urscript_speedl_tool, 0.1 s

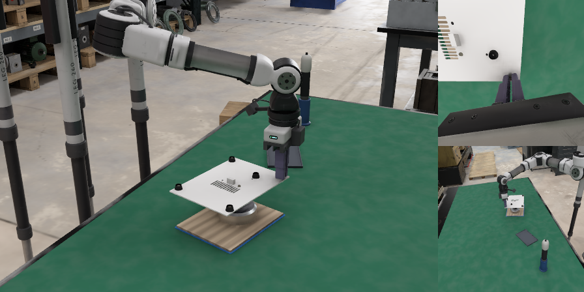R 135 558 1120, 0 100 0, 45 0 89, 6. Base. Camera 670, 0 40 92, 100 1 0

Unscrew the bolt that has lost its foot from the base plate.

speedl(in_tool([0.000, 0.000, 0.000, 0.00, 0.00, 0.00]), a=5)
rq_move(207)
set_base([0.000, 0.000, 0.00])
